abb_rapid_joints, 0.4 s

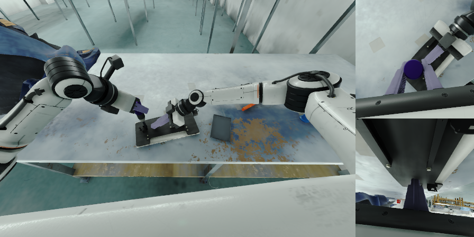R joints 79 25 -111 84 134 -26 113, 471 75 32, 0 77 -64, -100 0 0, 0. L joints 52 39 -48 125 55 -93 34, 471 109 167, 43 -27 -86, -53 -85 0, 37. Torso joints 331. Base. Head -6 54. Camera 142 -8 530, 59 -6 -81, -10 -99 0
T_ROB_R: MoveAbsJ [78.6,24.6,-110.6,83.7,133.8,-26.4,112.7], vmax, fine, tool0;
T_ROB_R: g_MoveTo 0.0;
T_ROB_L: MoveAbsJ [52.4,39.1,-48.0,125.0,55.0,-93.4,34.0], vmax, fine, tool0;
T_ROB_L: g_MoveTo 37.2;
Set_torso [330.8];
Set_base [0.0,0.0,0.0];
Set_head [-6.0,54.0];

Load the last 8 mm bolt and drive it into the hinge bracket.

T_ROB_R: MoveAbsJ [78.6,24.4,-110.8,83.4,133.8,-26.7,112.8], vmax, fine, tool0;
T_ROB_L: MoveAbsJ [52.0,39.1,-48.5,124.6,54.6,-93.1,33.8], vmax, fine, tool0;
T_ROB_L: g_MoveTo 1.0;
